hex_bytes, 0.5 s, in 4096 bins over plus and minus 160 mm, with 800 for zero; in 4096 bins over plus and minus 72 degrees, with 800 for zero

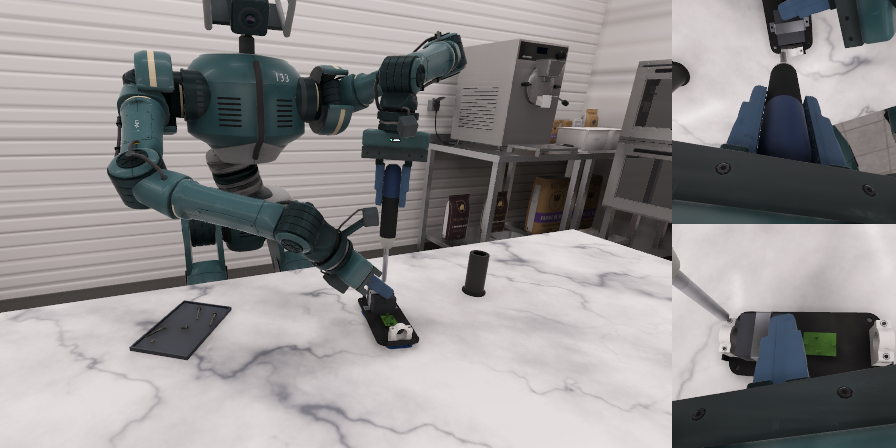R 98 316 608, 70 64 31, 40 0 -91, 0. L 105 165 670, 0 100 -1, -98 0 19, 31. Base. Camera 373, 1 31 95, 100 -4 0

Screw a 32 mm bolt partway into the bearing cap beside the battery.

800800800800800800FFF8067FF820800800800FE8800800800
